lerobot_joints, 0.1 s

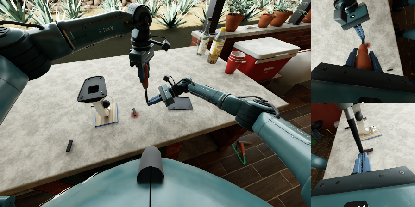R joints 63 19 -78 52 -43 65 -94, 534 17 80, -18 90 -41, 98 19 0, 2. L joints 98 12 -89 69 -83 95 -57, 532 31 240, 0 -1 -100, -91 40 0, 34. Torso joints 359. Base. Camera 109 -2 527, 68 -2 -73, -3 -100 0
{"right_j1.pos": 62.6, "right_j2.pos": 19.1, "right_j3.pos": -77.6, "right_j4.pos": 52.4, "right_j5.pos": -42.6, "right_j6.pos": 64.6, "right_j7.pos": -93.8, "right_grip.pos": 2, "left_j1.pos": 98.1, "left_j2.pos": 11.9, "left_j3.pos": -89.0, "left_j4.pos": 68.7, "left_j5.pos": -83.2, "left_j6.pos": 94.9, "left_j7.pos": -56.5, "left_grip.pos": 31, "t1.pos": 359.4, "forward.pos": 0.0, "left.pos": 0.0, "turn_left.pos": 0.0}

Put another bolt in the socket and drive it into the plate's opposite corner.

{"right_j1.pos": 62.6, "right_j2.pos": 19.2, "right_j3.pos": -77.5, "right_j4.pos": 52.5, "right_j5.pos": -42.5, "right_j6.pos": 64.7, "right_j7.pos": -93.8, "right_grip.pos": 0, "left_j1.pos": 98.3, "left_j2.pos": 11.8, "left_j3.pos": -89.2, "left_j4.pos": 68.5, "left_j5.pos": -83.1, "left_j6.pos": 94.8, "left_j7.pos": -49.7, "left_grip.pos": 0, "t1.pos": 359.5, "forward.pos": 0.0, "left.pos": 0.0, "turn_left.pos": 0.0}
